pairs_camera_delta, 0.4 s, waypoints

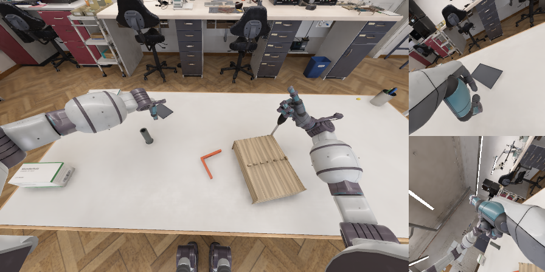R 321 -108 579, -87 16 -46, -37 -84 40, 0, tips 86 116 98, 31 45 89, 7 37 75. L -311 -130 873, 1 59 81, 35 76 -55, 2, tips 24 -42 134, 27 -74 136, 9 -55 93. Base. Camera 714, 0 -59 -81

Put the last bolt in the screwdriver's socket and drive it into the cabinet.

R: position x=+0 y=+2 z=+3 rotation rx=-0.6 ry=-0.5 rz=+0.3 thumb thumb_x=-3 thumb_y=+2 thumb_z=+1 index index_x=+0 index_y=+1 index_z=-4 middle middle_x=+1 middle_y=+4 middle_z=-2 | L: position x=+0 y=+0 z=+0 grip=+1 thumb thumb_x=+0 thumb_y=+0 thumb_z=+0 index index_x=+1 index_y=+0 index_z=+0 middle middle_x=+0 middle_y=+0 middle_z=+0 | base forward=+0 left=+0 turn_left=+0.0
